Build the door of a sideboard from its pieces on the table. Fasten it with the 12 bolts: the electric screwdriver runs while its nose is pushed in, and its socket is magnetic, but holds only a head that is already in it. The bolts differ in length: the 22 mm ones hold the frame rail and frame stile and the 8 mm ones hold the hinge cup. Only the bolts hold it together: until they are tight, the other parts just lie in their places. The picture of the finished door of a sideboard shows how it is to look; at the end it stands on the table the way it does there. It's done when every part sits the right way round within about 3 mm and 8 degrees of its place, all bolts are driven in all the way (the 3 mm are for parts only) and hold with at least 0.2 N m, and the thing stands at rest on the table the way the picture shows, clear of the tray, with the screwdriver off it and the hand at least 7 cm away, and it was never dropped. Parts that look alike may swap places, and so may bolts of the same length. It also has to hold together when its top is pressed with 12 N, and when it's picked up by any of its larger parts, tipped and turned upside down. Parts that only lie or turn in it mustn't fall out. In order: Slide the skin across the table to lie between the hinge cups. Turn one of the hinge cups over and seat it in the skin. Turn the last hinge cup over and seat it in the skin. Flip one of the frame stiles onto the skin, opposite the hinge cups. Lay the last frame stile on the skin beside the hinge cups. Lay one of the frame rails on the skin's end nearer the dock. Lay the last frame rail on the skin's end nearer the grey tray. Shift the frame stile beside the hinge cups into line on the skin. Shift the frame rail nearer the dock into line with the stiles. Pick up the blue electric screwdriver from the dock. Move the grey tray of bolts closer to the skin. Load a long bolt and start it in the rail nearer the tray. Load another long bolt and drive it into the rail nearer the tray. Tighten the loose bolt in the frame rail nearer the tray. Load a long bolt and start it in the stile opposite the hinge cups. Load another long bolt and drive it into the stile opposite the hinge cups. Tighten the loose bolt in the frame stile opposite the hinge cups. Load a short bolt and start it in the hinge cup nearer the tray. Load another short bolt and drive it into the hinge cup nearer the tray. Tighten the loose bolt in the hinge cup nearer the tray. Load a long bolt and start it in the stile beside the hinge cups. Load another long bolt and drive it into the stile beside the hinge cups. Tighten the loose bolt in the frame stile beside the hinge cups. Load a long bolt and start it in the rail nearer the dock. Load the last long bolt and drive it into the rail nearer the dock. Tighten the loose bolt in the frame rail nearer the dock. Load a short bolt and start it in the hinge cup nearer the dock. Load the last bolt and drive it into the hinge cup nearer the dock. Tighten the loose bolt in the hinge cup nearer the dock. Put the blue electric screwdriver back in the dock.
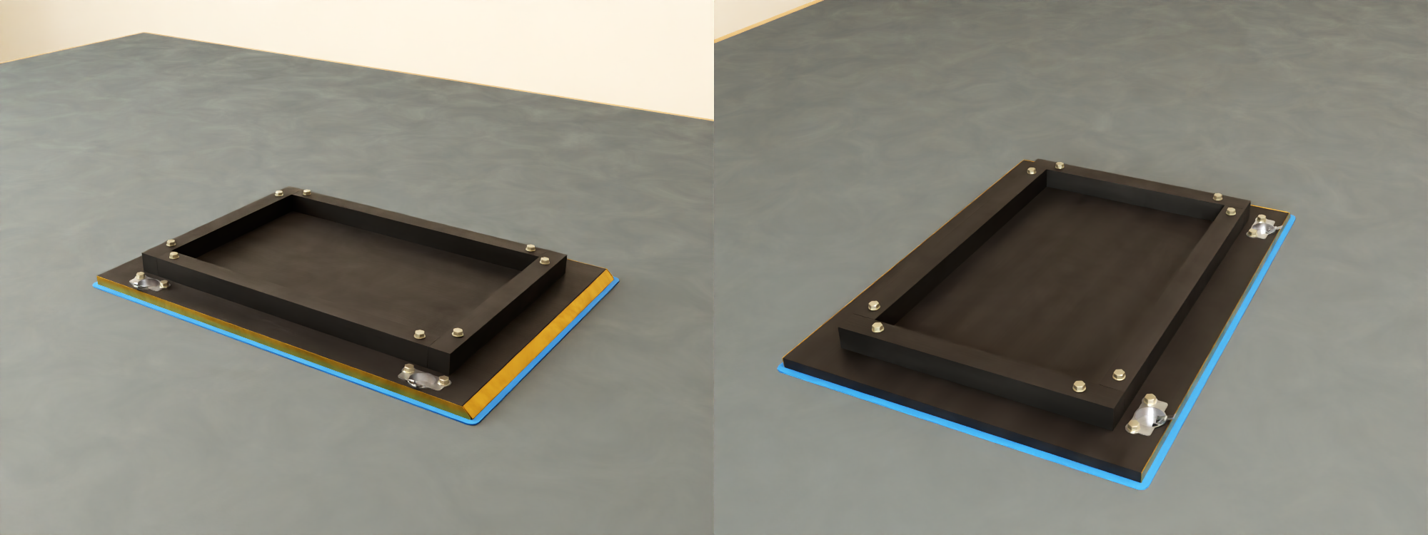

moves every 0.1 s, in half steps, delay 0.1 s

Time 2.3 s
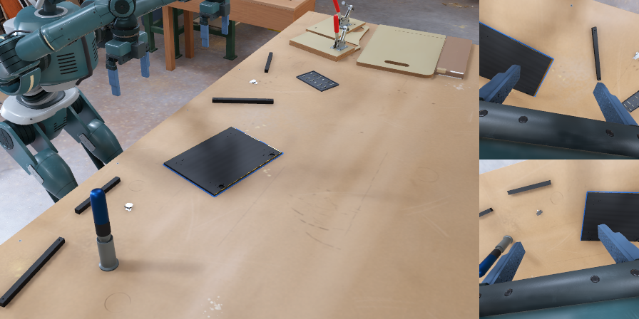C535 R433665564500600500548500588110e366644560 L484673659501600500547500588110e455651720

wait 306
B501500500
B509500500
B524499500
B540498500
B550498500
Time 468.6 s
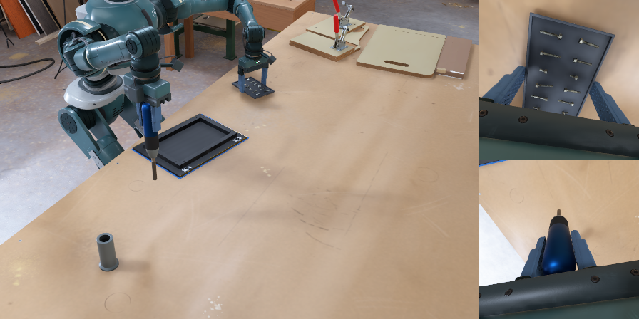C535 R449676530500600500578500438035e401653578 L515747718500600500420500440096e497686791

L496502500
hold
L500498502
L500496500
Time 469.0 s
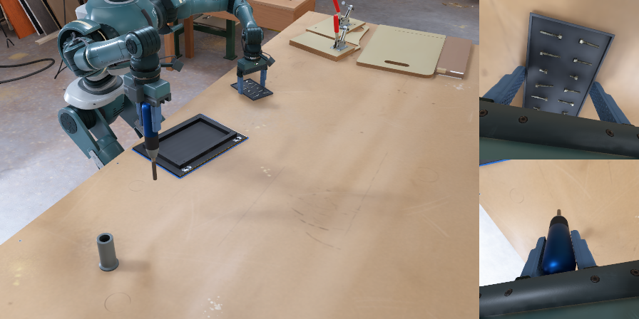C535 R449676530500600500578500438035e401653578 L515748718500600500420500440096e497686791

hold
hold
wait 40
R500496504e489496495 L500500500500500500514
R504496516
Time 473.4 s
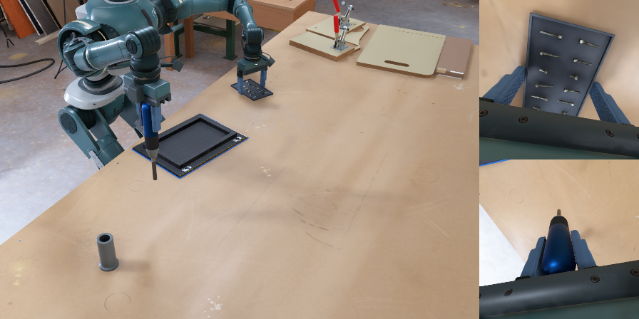C535 R449676530500600500578500438035e401653578 L515748718500600500420500440096e497686791

R507498533e473498493
R516500555
R522496574e469498495 L498496502
R525494590e470488497 L498488500
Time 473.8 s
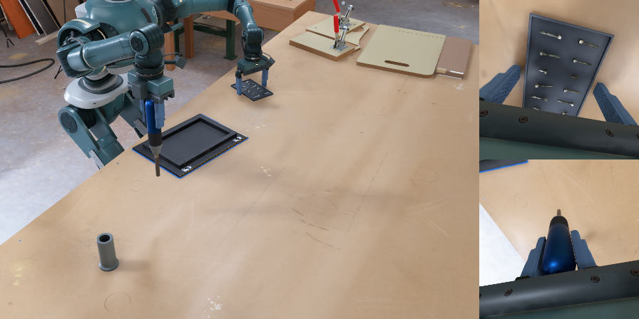C535 R452676539500600499578500438035e394653576 L515748718500600500420500440110e497686791

R526496600e474478503 L500480500
R529496604e483468510 L500468500500504500500
R531498603e491462515 L500458502500512500500
R531498603 L500452500500522500500
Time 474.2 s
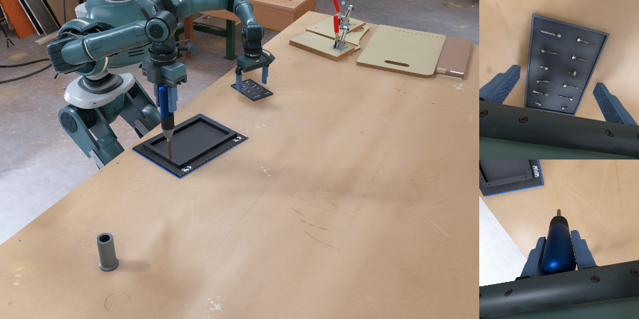C535 R458676560500600499578500438035e390647577 L515742718500600500419500442110e497684791

R529498604e511478513 L500456498500534500500
R530496601 L499464494500548500500
R530494601 L499466494500556500494
R533496603 L500470496500560500500
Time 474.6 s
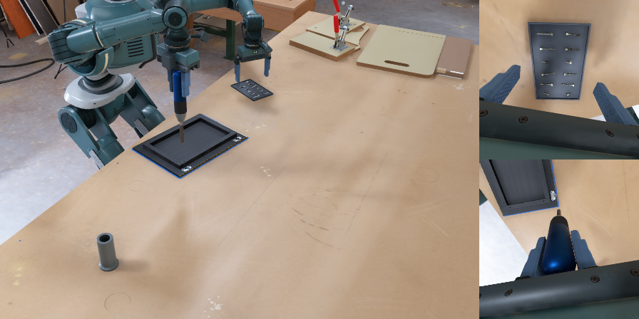C535 R464676582500600500578500438035e394644580 L515733717501600500405500468109e498681790

R531498603e536476522 L499474494500562500500
R531498603 L499476494500562500500
R530498601 L500478496500560500500
R532498601 L500478496500560500500
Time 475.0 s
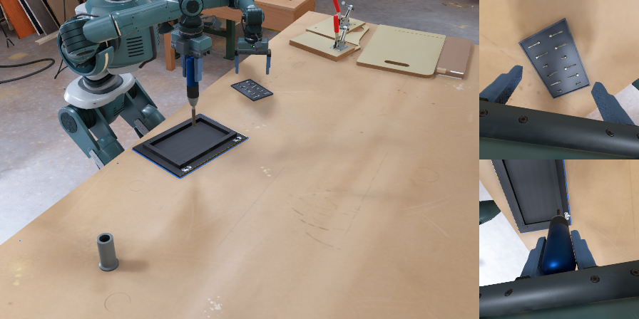C535 R471677604500600500578500438035e402639585 L515728716500600500401500513104e499680789

R530498601e550476539 L502480496500562500500e505488493
R531498603 L499482494500562500500
R529498602 L499484494500558500500
R531498603 L500488496500554500500
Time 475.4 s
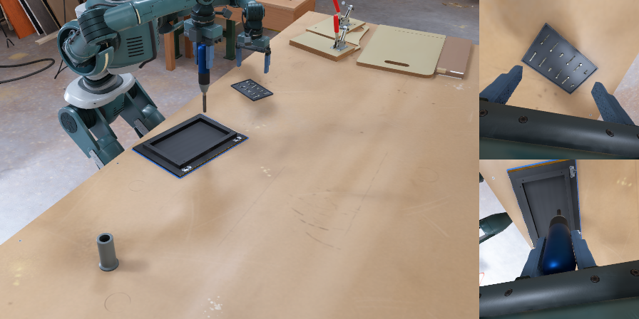C535 R478677626500600500578500438035e414635594 L515724715500600500417500556104e500678788

R530498599e550480557 L500490498500546500500
R525498590 L500492498500534500500
R519498572 L500494498500522500500
R515498551
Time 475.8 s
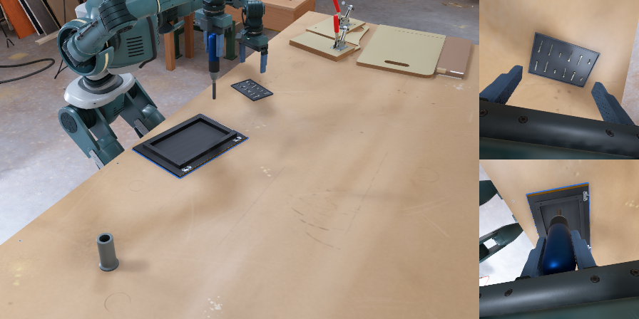C535 R484677647500600500578500438035e424632606 L515722715500600500438500578104e500678787

R509496531 L500498500500502500500
R503496514
hold
hold
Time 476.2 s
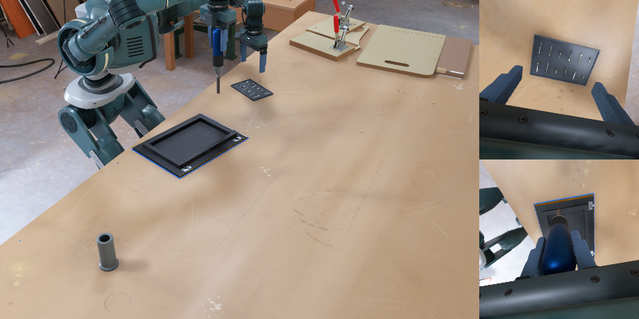C535 R486677653500600500578500438035e426631608 L515721714500600500440500580104e500678787

hold
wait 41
L496504502500500500460
L493510509500500500460
L488522519500500500460
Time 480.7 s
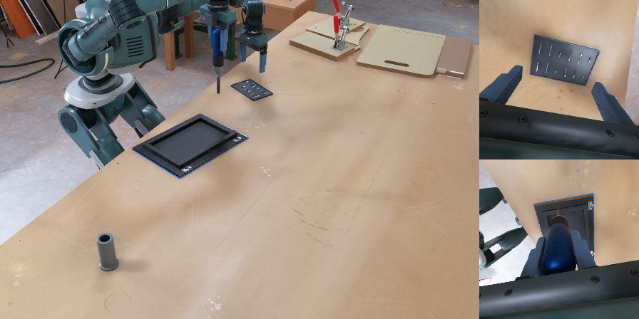C535 R486677652500600500578500438035e426631608 L515722715500600500440500580097e499678788

L485536528500500500460
L481550530500500500460
L479562530500500500460
L483562528500500500460
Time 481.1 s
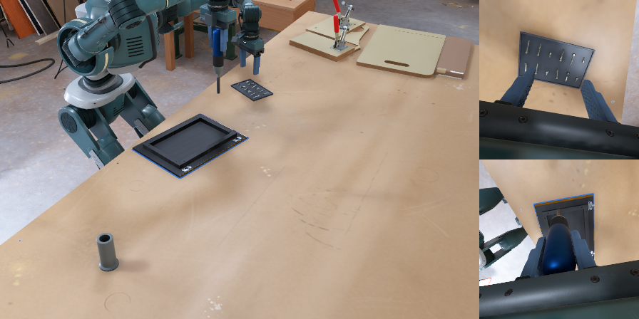C535 R486677652500600500578500438035e426631608 L511731721500600500440500580061e495681794

L488554519500500500460
L493540511500500500462
L496526504
L500514500
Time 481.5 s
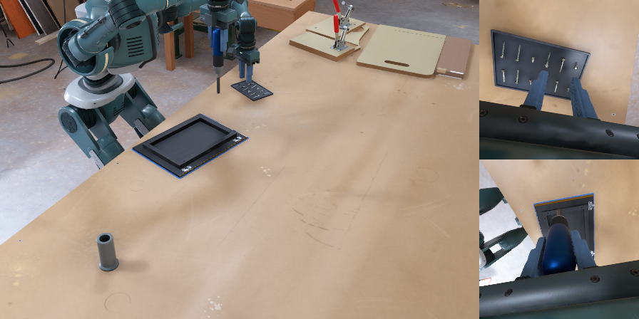C535 R486677652500600500578500438035e426631608 L509741724500600500440500580025e493684797

hold
L500500500
hold
hold
L500500500
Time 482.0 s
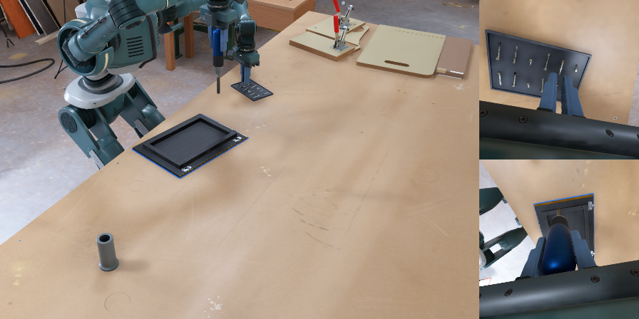C535 R486677652500600500578500438035e426631608 L509743724500600500440500580008e493684797

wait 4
L498502498
L494508497
L491514495
L491518493500502500500
L493516493
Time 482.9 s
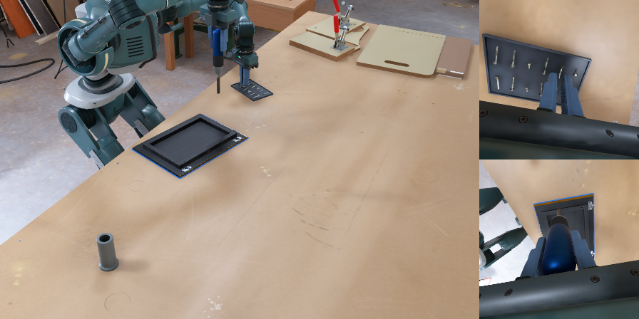C535 R486677652500600500578500438035e426631608 L507745723500600500440500580008e493685796

L496514496
L498512500
L500510502
hold
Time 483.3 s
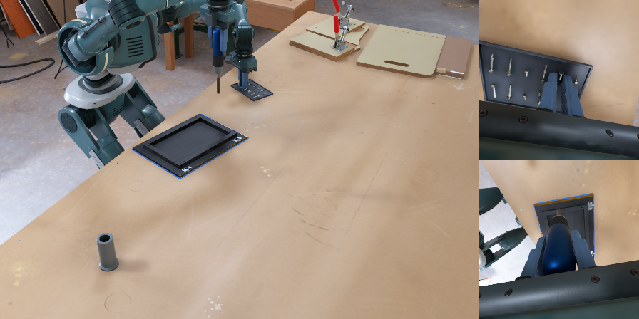C535 R485677652500600500578500438035e426631608 L507748723500600500441500580008e493686796

L500504500
L500504500500500500492
hold
hold
hold
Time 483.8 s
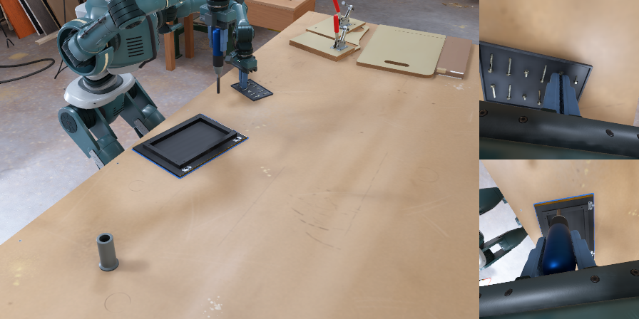C535 R485677652500600500578500438035e426631608 L507748723500600500441500580002e493686796

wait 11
R502496504 L500500500
R507492511 L500494500
R513488525 L500482496498498502500
R518488536 L497470488494498505500e502486500
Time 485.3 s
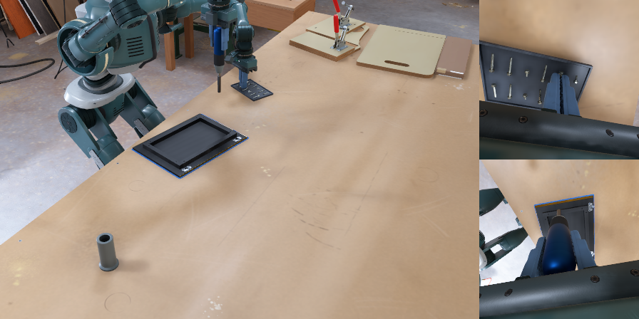C535 R487676655500600500578500438035e427631611 L507746722500600500440500580002e494685796

R523494544 L491464475485496512500
R523502546 L488460461476494521500
R518506538 L484458445467490530500
R513506527500500500500 L483460433459488534500
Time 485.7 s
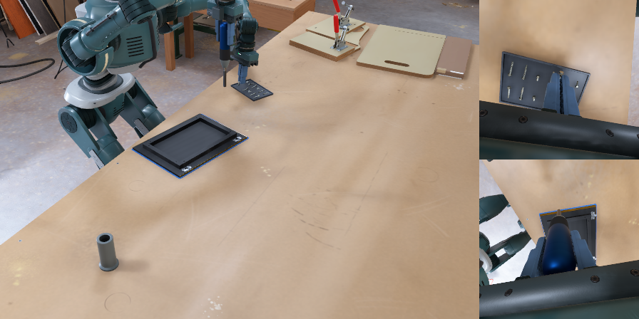C535 R492676664500600500578500438035e433631619 L504738714486598483436504577002e494684796

R508504515 L480464426456486537500
L480466424454486539500
L480468424454488539500
L480472426454488539500
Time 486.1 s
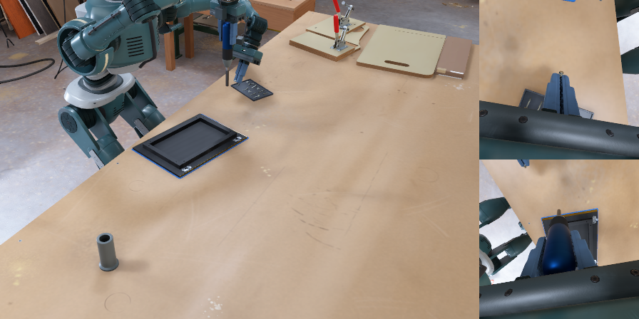C535 R493677666500600500578500438035e434632620 L500730698464579451427509568002e494687795

L483478427454486539500
L483482427454486539500
L484486427454486539500e502540484
L485492429454486539500
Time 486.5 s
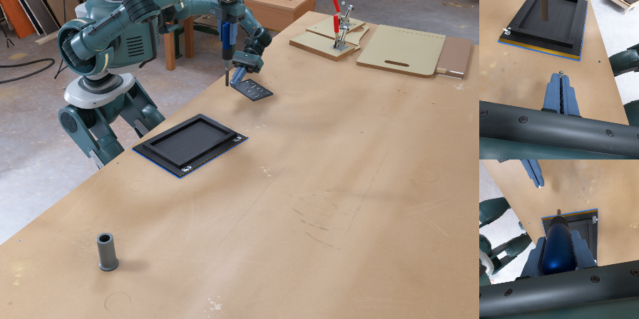C535 R493677666500600500578500438035e434632620 L496726682451545425419507558002e495694792

L487496435458486537500
L490498443461488532500
L494498456468490525500
L495500470478494518500
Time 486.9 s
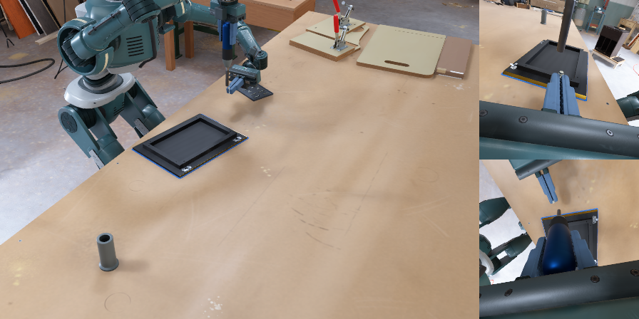C535 R493677666500600500578500438035e434632620 L494725670452509413413502549002e493708786

L496500482487496511500
hold
hold
hold
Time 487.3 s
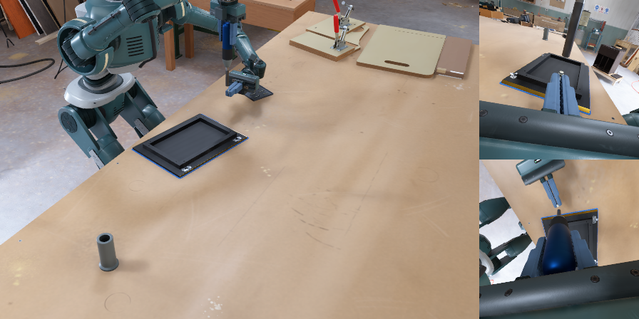C535 R493677666500600500578500438035e434632620 L493725667453502412412500547002e492712785

hold
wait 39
L500498500500500500508
hold
L500500500
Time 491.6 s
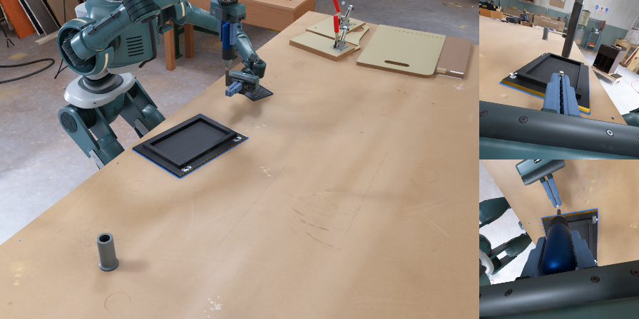C535 R493677666500600500578500438035e434632620 L493725667453502412412500547002e492711785

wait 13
R502500502
R503504506
R505510508
R505512508
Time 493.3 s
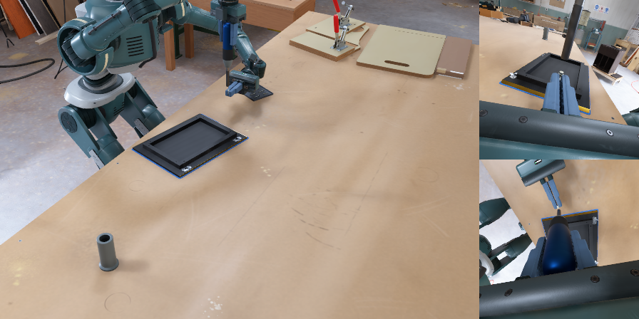C535 R493678667500600500578500438035e435632621 L493725667453502412412500547002e492712785

R505512506
R502512504
R500510502 L500498500
R500504502
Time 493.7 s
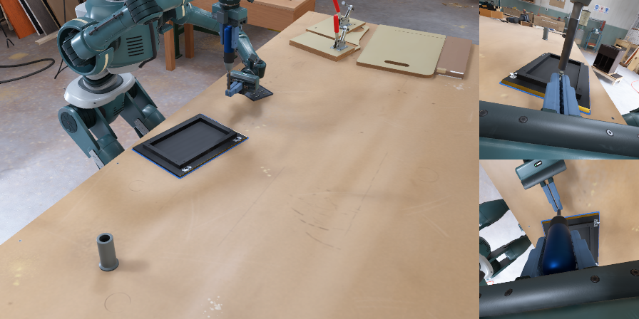C535 R494681668500600500579500438035e436633621 L493725667453502412412500547002e492711785

R500500500
hold
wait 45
R498500500
R498502500
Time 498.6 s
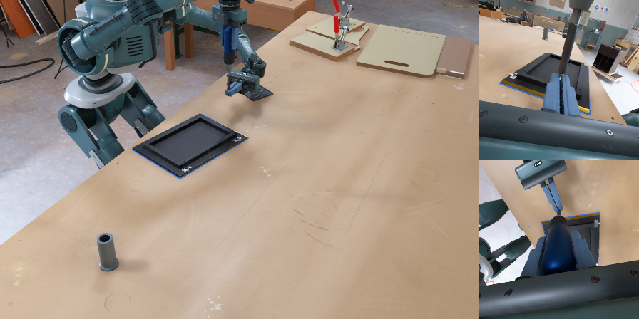C535 R494682668499600500578500438035e436634621 L493725667453502412412500547002e492711785

R500506500
R500510500
R500512500
R500510500
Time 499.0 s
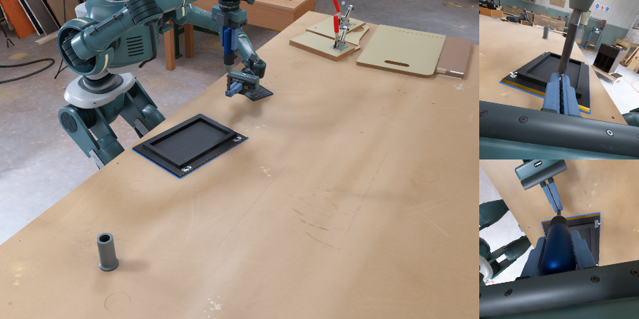C535 R494683668500600500578500438035e436634621 L493726667453503412412500547002e492711785

R498508500
hold
hold
R500500500
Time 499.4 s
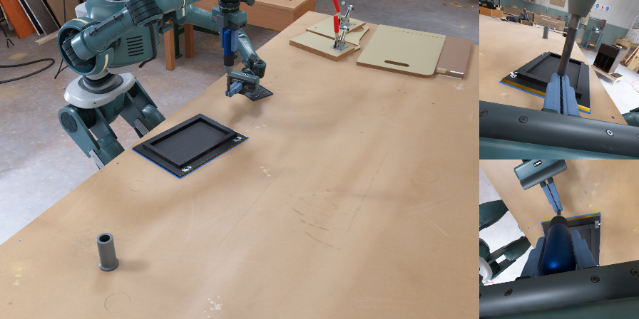C535 R494683668500600500578500438035e436634620 L493726667453503412412500547001e492711785

R500496500
R500496502
R500498502
L500498500500500500490
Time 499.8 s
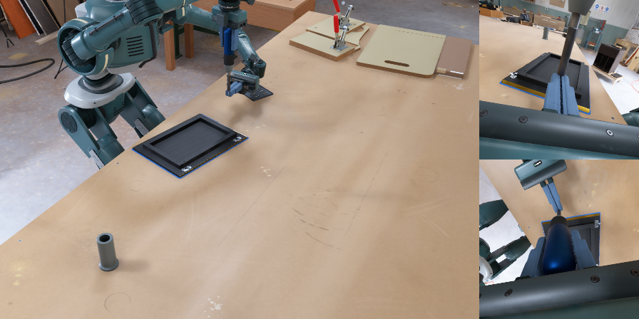C535 R494683668500600499578500438035e436634621 L493725667453502412412500547001e492711785

hold
hold
R498500500 L500500500
hold
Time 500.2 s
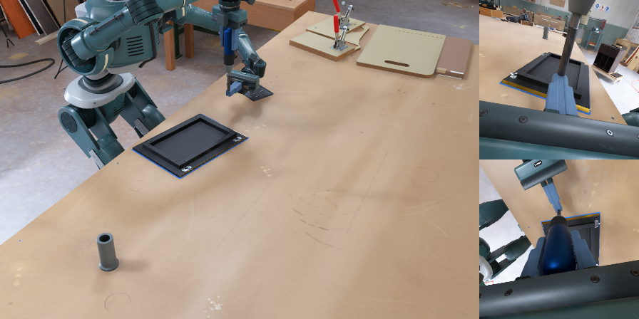C535 R494683668500600499578500438035e436634621 L493725667453503412412500547000e493711785

hold
hold
hold
hold
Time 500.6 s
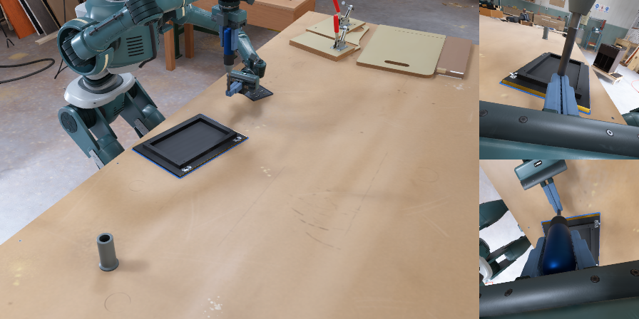C535 R494683668500600500578500438035e436634621 L493725667453503412412500547001e493711785

L500498500498500500508
hold
hold
hold
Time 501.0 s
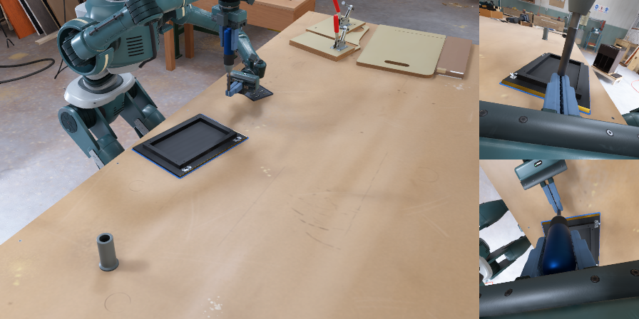C535 R494683668500600500578500438035e436634621 L493725667453502412412501547002e492711784

hold
hold
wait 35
L500500500500500500514
L500500500500500500507
